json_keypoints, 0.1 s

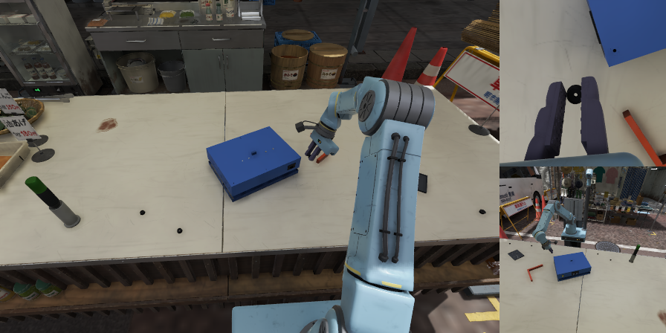R 632 -66 125, -13 40 -91, 95 30 -1, 16. Base. Camera 20 180 704, 69 -4 -72, -6 -100 0
{"arm": {"points": [647.4, -113.6, 234.5, 614.6, -71.5, 125.6, 648.9, -60.7, 125.3]}, "base": [0.0, 0.0, 0.000]}

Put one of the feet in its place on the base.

{"arm": {"points": [651.1, -88.8, 228.5, 618.7, -47.4, 119.5, 647.9, -36.7, 119.3]}}
